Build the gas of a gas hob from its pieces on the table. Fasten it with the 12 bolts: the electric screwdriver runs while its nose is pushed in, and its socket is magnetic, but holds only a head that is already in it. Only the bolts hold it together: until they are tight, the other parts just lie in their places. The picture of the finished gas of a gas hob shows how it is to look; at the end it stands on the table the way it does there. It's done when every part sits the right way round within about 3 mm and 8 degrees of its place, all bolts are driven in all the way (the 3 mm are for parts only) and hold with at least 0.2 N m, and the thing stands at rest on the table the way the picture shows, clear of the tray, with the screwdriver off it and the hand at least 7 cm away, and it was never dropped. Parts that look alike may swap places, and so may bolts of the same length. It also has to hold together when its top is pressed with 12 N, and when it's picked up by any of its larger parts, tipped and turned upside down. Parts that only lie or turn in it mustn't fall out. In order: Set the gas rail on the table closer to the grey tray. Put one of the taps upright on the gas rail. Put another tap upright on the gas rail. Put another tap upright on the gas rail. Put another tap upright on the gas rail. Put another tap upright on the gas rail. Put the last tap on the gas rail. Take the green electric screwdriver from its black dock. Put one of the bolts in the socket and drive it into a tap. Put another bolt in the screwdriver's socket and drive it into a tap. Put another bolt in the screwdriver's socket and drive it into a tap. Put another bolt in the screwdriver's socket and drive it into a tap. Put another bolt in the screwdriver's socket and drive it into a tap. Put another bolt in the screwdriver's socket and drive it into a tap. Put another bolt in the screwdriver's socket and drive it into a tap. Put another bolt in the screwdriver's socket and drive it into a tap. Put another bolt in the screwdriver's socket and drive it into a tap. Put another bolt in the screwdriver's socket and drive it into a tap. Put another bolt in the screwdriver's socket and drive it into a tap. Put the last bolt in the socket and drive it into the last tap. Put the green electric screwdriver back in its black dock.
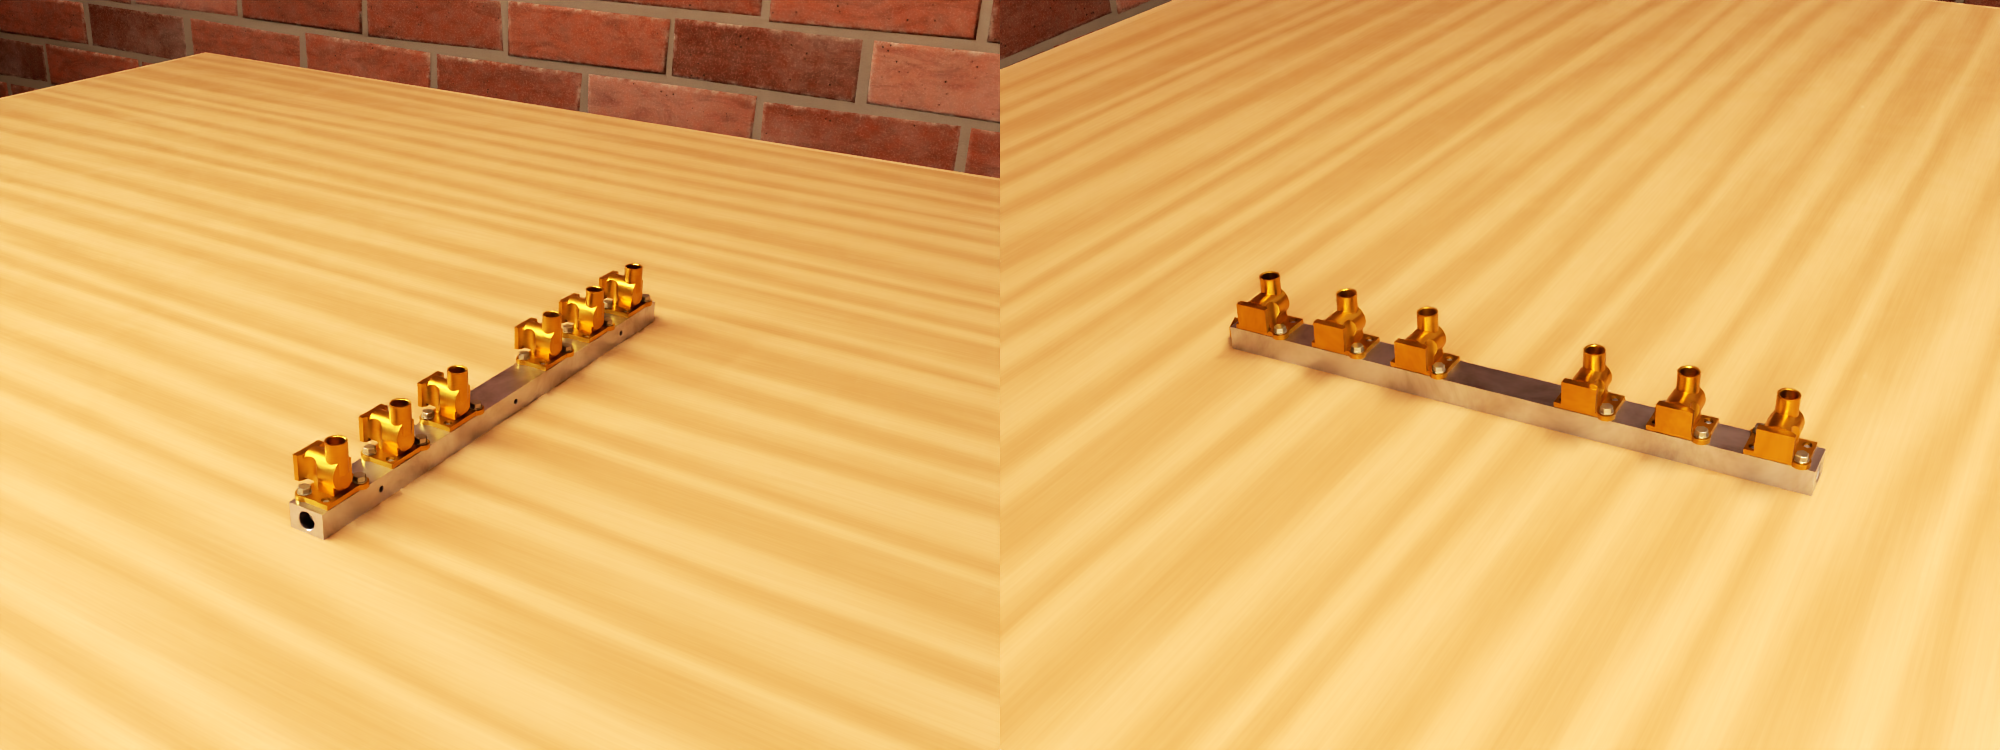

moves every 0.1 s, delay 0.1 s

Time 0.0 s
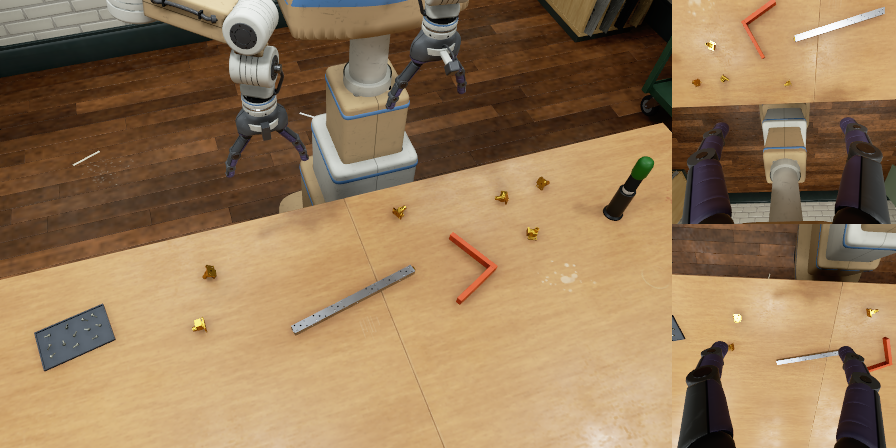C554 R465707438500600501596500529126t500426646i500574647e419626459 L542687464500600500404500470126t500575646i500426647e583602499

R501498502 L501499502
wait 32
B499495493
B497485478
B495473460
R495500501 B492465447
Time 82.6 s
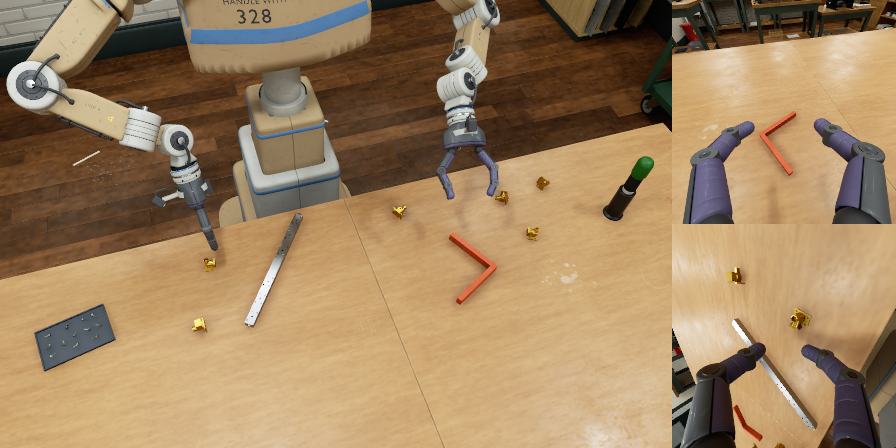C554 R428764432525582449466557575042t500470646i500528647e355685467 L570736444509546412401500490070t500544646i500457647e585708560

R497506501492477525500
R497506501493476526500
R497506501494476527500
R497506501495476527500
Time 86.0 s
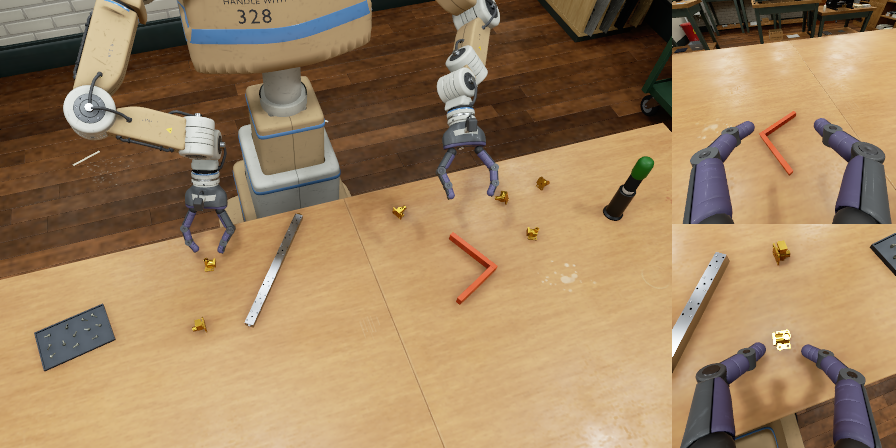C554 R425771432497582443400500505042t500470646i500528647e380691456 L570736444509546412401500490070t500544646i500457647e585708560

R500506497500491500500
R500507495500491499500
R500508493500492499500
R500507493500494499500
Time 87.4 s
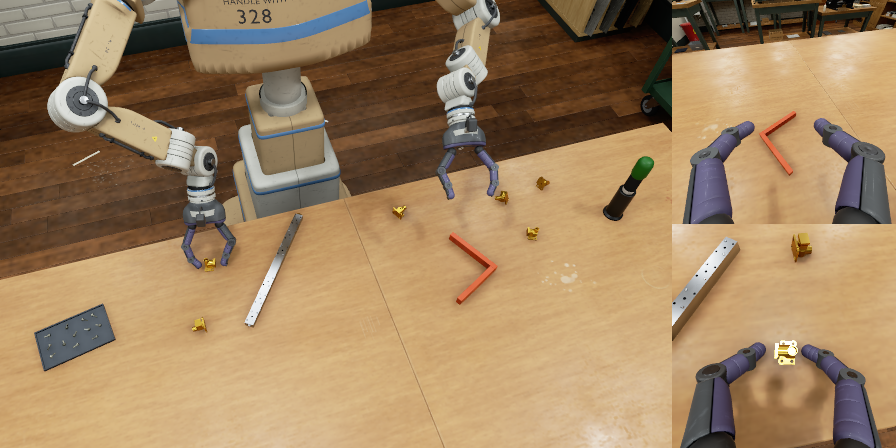C554 R426778427506582443401500490042t500470646i500529647e377683453 L570736444509546412401500490070t500544646i500457647e585708560

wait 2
Rt500506500i500494500
hold
R499499501
Rt500504499i500494499
Rt500508498i500489497
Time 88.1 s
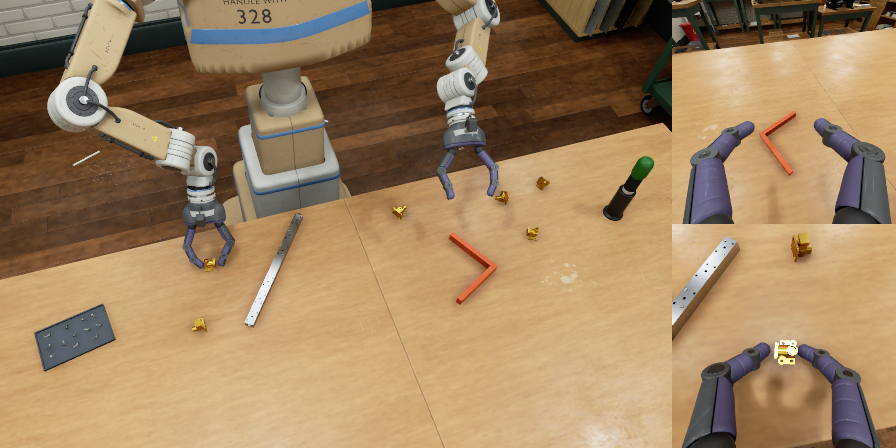C554 R426778427506582443401500490031t500476646i500523647e377683453 L570736444509546412401500490070t500544646i500457647e585708560

Rt500511496i500484494
Rt500510497i500485495
Rt500510497i500487495
Ri500487496
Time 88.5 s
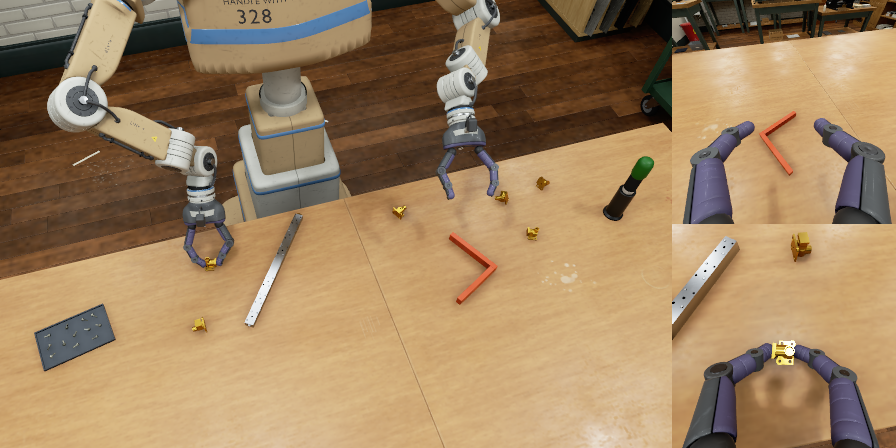C554 R426778427506582443401500490019t500481645i500517645e377683453 L570736444509546412401500490070t500544646i500457647e585708560

hold
hold
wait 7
R499497501
R499495501
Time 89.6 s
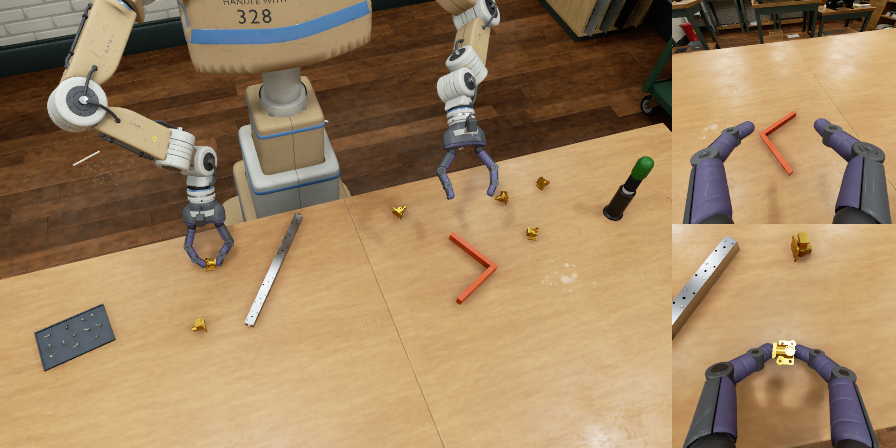C554 R426778427506582443401500490019t500481645i500517646e377683453 L570736444509546412401500490070t500544646i500457647e585708560

R501491501501502498500
R503488502504506496500
R506486503507511492500
R510485504510518488500
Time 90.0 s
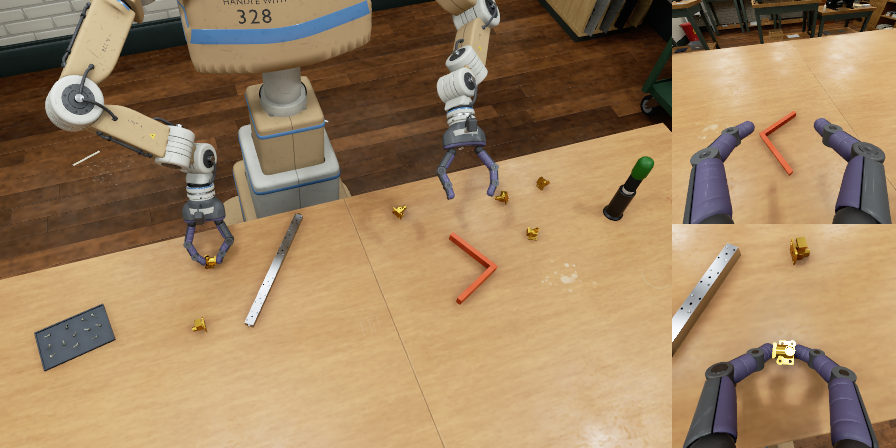C554 R427775427506583444400503493019t500481645i500517646e375683454 L570736444509546412401500490070t500544646i500457647e585708560

R514485504512523485500
R515487505514526485500
R515488506515528485500
R514489507515529487500
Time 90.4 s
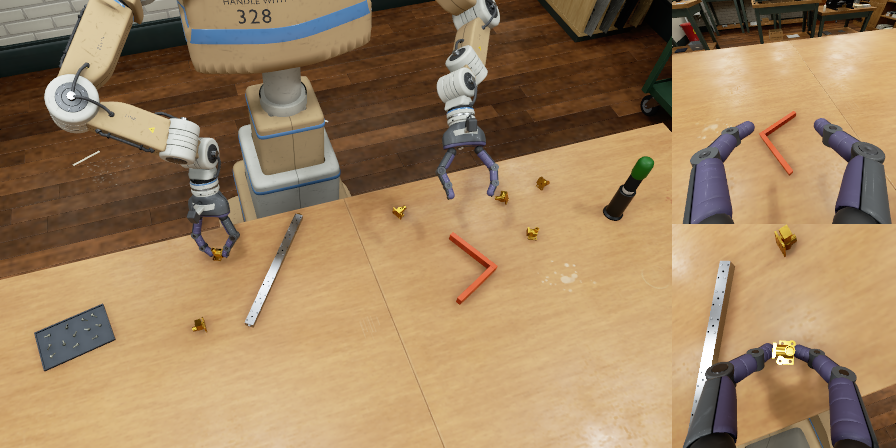C554 R432770429509589456405521525019t500482645i500517646e376683454 L570736444509546412401500490070t500544646i500457647e585708560

R513489508515529488500
R513489508515530490500
R512490508514530492500
R512491508514531493500e516490493
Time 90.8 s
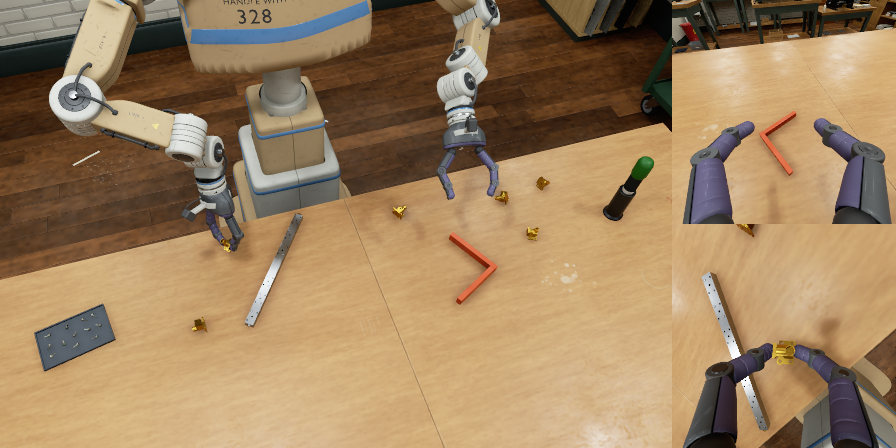C554 R437766432510595472429527565019t500482645i500517646e380683453 L570736444509546412401500490070t500544646i500457647e585708560

R512492509515531494500e517483490
R512493509515532495500e517482491
R512493509515532496500e517486493
R512493509514531498500e517487494
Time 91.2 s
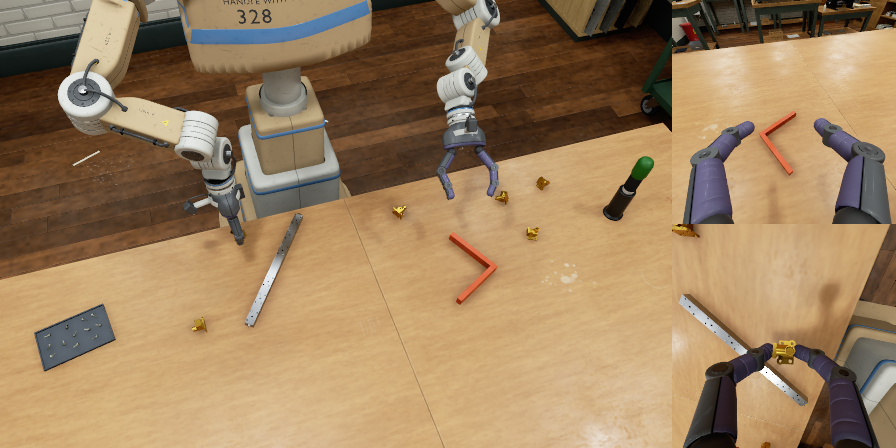C554 R443764436510599488467515593019t500482645i500517646e386678449 L570736444509547412401500490070t500544646i500457647e585708560

R511495510514532499500
R512496509514532500500e517495497
R512496510514532501500e518494498
R512496509514532502500
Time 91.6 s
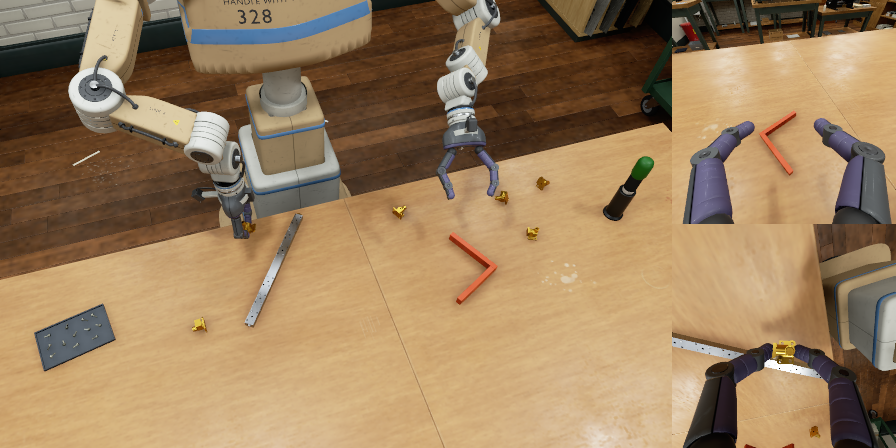C554 R448762440510599503512496599019t500482645i500517646e392675448 L570736444509546412401500490070t500544646i500457647e585708560

R512498510514532503500e520494498
R513500511514531505500e522493498
R513499510514531506500e522496500
R514499510514532506500e522500502
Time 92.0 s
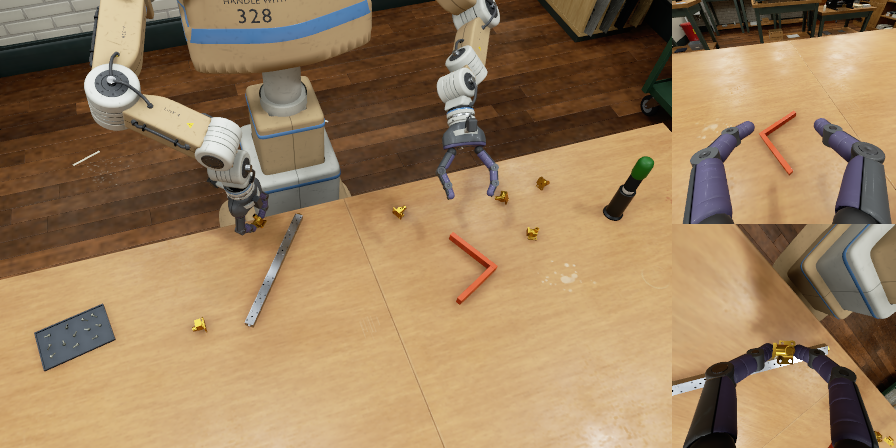C554 R454762444510598518554479581019t500482645i500517646e400672447 L570736444509546412401500490070t500544646i500457647e585708561

R514500510514531507500
R514502510513530508500
R514502511514530509500e523506505
R515501511514530510500
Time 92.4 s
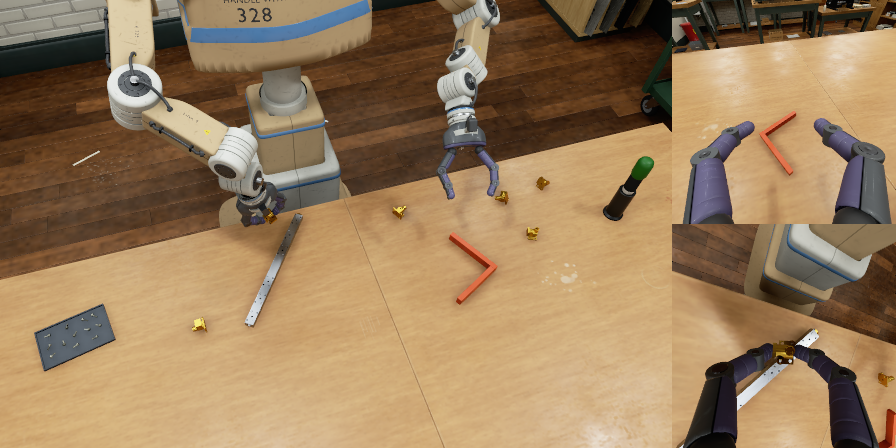C554 R460762448512594533586474544019t500482645i500517646e409674448 L570736444509546412401499490070t500544646i500457647e584707561

R515502510514530511500e528503508
R516503511514529511500
R515504511514528511500e533506514
R514506511513525511500e533508516
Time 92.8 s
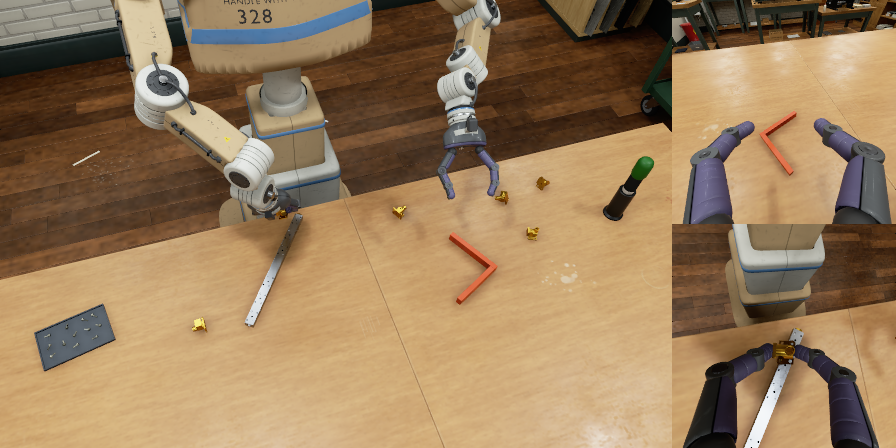C554 R467763452515588546599483499019t500482645i500517646e420676451 L570736444509546412401500490070t500544646i500457647e585707561

R511509508510520509500
R507513505506514506500
R503514503503508503500
R500513502
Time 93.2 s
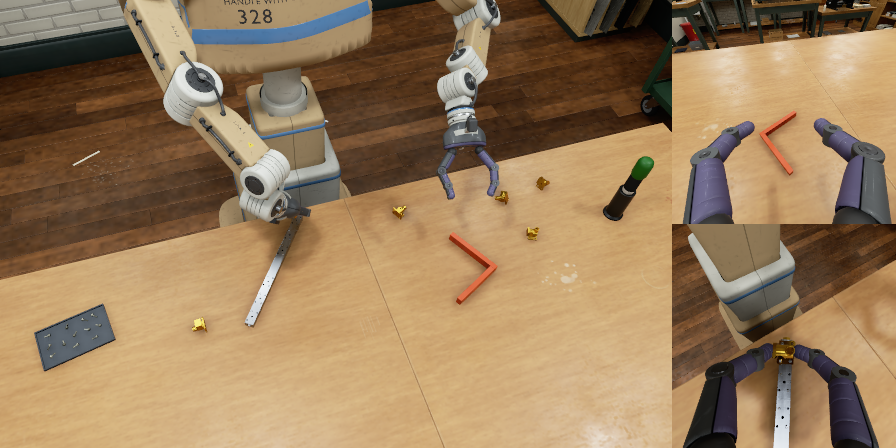C554 R473767455519582554595499469019t500482645i500517646e431680458 L570736444509546412401499490070t500544646i500457647e585708560

R499508501
hold
hold
hold
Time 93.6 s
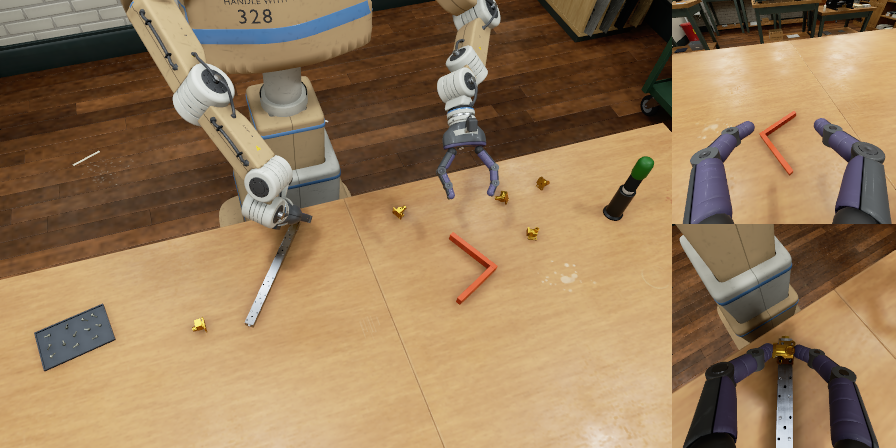C554 R473772456519581555594500466019t500482645i500517646e434683461 L570736444509546412401500490070t500544646i500457647e585708560

hold
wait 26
R498499502500499500500
R499501503500498501500
R499503504500497501500
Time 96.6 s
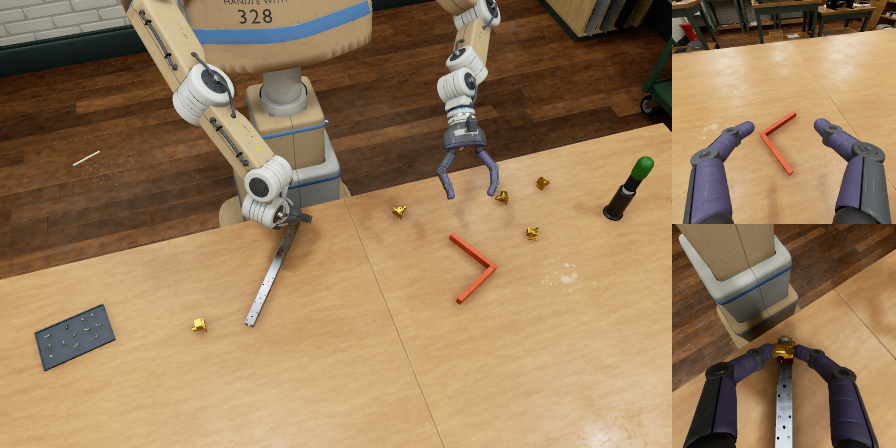C554 R474772455519582555594500467019t500482645i500517646e434683461 L570736444509546412401499490070t500544646i500457647e585708560

R499504504499497501500
R499503503499497501500
R499502502
R498502502e499501500
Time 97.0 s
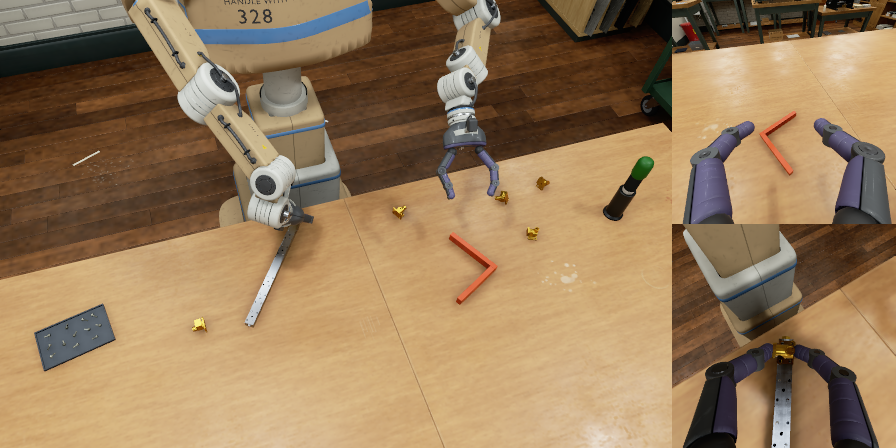C554 R474774456515582555596502471019t500482645i500517646e437685463 L570736444509546412401499490070t500544646i500457647e585708560

R498501502
R498500501e497500498
R498500501
R498500501
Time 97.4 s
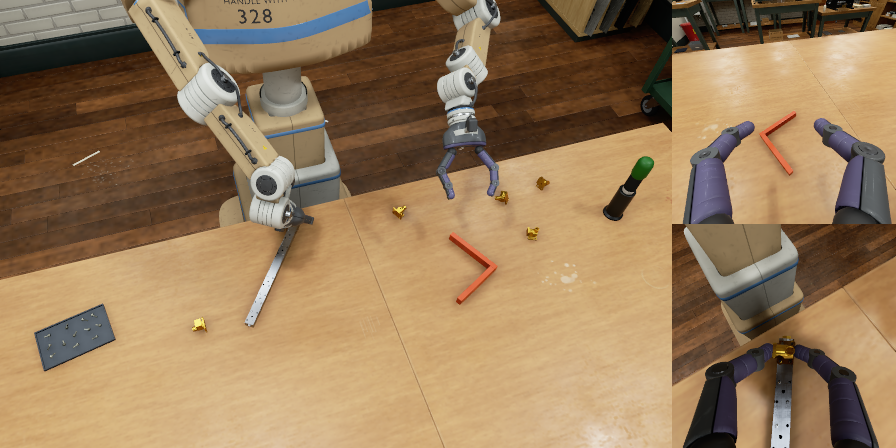C554 R474775456515582555596502471019t500482645i500517646e436685463 L570736444509546412401499490070t500544646i500457647e585708560

hold
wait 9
Rt500505498i500492497
Rt500501500i500499500
Rt500498500i500502500
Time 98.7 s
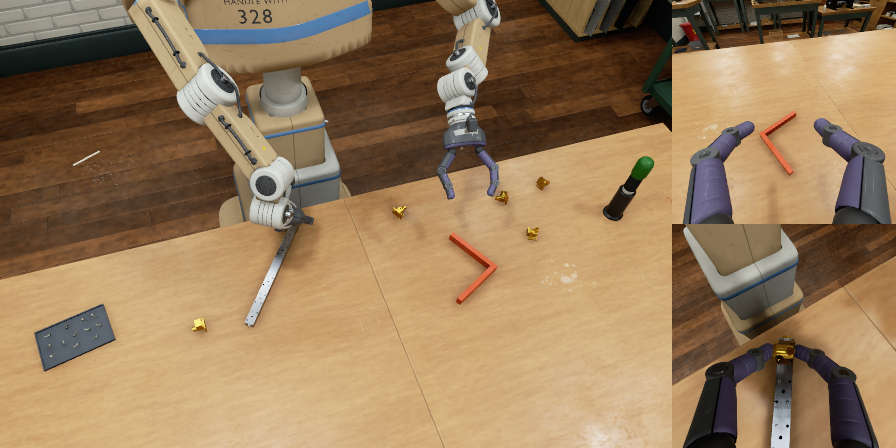C554 R474775456515582555596502471019t500482645i500517646e436685462 L570736444509546412401499490070t500544646i500457647e585708560

Rt500496500i500504500
Rt500496500i500504500
hold
Rt500498500i500503500
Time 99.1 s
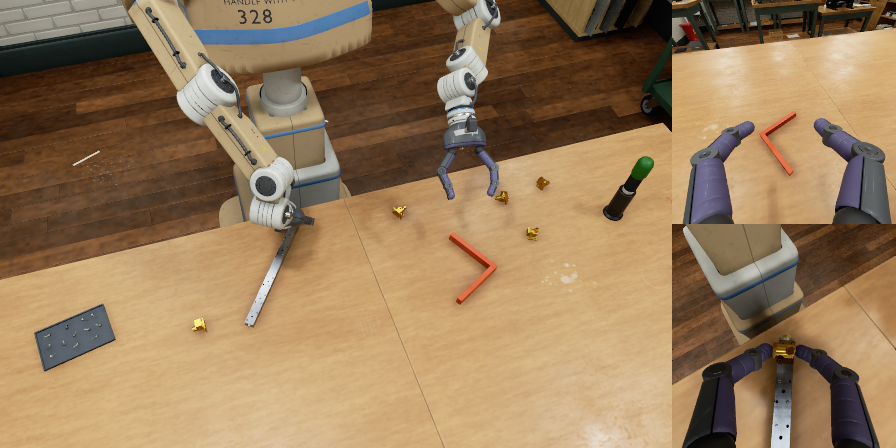C554 R474775456515582555596502471026t500478645i500521646e436685463 L570736444509546412401499490070t500544646i500457647e585708560

Rt500498500i500503500
Rt500498501i500503501
R498497502
R498495502
R499491502
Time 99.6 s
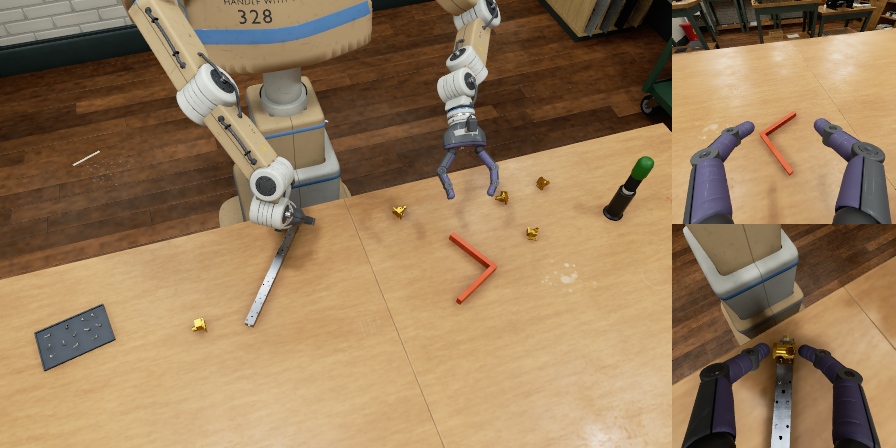C554 R474775456515582555596502471034t500475646i500525647e436685462 L570736444509546412401499490070t500544646i500457647e585708560

R499487501t500491500i500509500
R498479500t500487500i500513500
R497473500
R497471498
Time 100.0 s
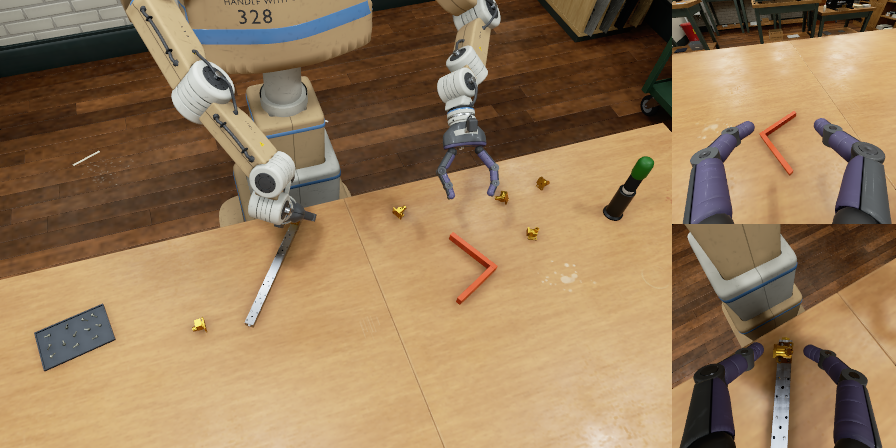C554 R474769456515582555596502471051t500465646i500533647e435681460 L570736444509546412401499490070t500544646i500457647e585708560

R496478499
R497487500
hold
hold
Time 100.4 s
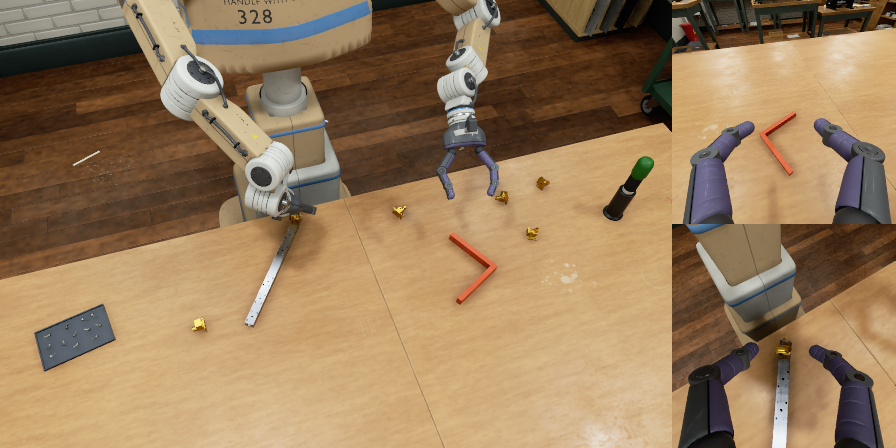C554 R473762455515582555596502471059t500462646i500538647e431675456 L570736444509546412401499490070t500544646i500457647e585708560

hold
hold
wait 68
B499497507
B498491521
